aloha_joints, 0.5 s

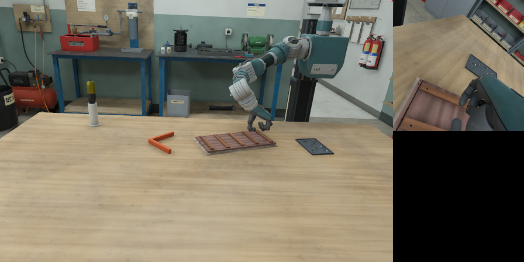R joints 56 53 -43 53 100 -105 -101, 518 -399 46, -6 1 -100, -15 99 2, 12, tips 17 27 106, 17 66 108, 6 44 74, -10 40 66, -21 39 60. Torso joints 608. Base. Camera 1683 -706 527, -92 3 -38, 2 100 4
[0.974, 0.931, -0.754, 0.925, 1.739, -1.830, -1.763, 0.13, 0.017, 0.027, 0.106, 0.017, 0.066, 0.108, 0.006, 0.044, 0.074, -0.010, 0.040, 0.066, -0.021, 0.039, 0.060, 0.608, 0.000, 0.000, 0.000]

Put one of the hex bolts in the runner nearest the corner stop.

[0.738, 1.038, -0.641, 1.441, 1.776, -1.360, -0.969, 0.00, 0.020, 0.050, 0.098, 0.022, 0.045, 0.099, 0.006, 0.044, 0.069, -0.010, 0.040, 0.061, -0.020, 0.039, 0.056, 0.608, 0.000, 0.000, 0.000]
